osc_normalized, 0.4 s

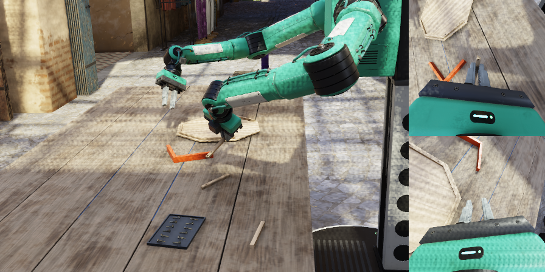R 715 -28 120, 1 69 -73, 68 53 51, 24. L 464 280 100, 0 -66 -75, -79 46 -40, 8. Base. Camera 268 1773 589, 17 -94 -31, -99 -16 -5

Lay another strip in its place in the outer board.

[-0.179, 0.109, 0.047, 0.532, -0.395, 0.287, 0.57, 0.328, -0.450, 0.079, -0.511, -0.444, -0.348, 1.00, 0.000, 0.000, 0.000]
